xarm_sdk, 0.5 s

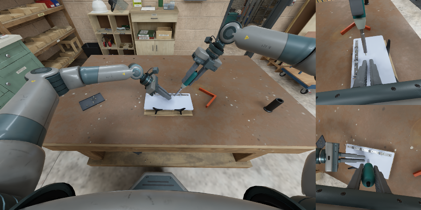R 610 -153 186, 0 45 -89, 1 -89 -45, 32. L 605 -60 71, 0 -70 -71, -100 -1 1, 9. Base. Camera 134 -1 558, 64 1 -77, 2 -100 0
right.set_servo_cartesian([610.3, -152.6, 186.2, -153.4, 0.0, 0.4])
right.set_gripper_position(215)
left.set_servo_cartesian([604.9, -60.1, 70.6, 179.3, -44.8, -88.8])
left.set_gripper_position(61)
base.move(0.0, 0.0, 0.0)

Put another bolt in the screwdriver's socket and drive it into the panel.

right.set_servo_cartesian([647.3, -102.0, 201.9, -178.1, -0.3, 0.3])
right.set_gripper_position(2)
left.set_servo_cartesian([601.6, 61.9, 83.6, 158.5, -31.3, -57.6])
left.set_gripper_position(64)
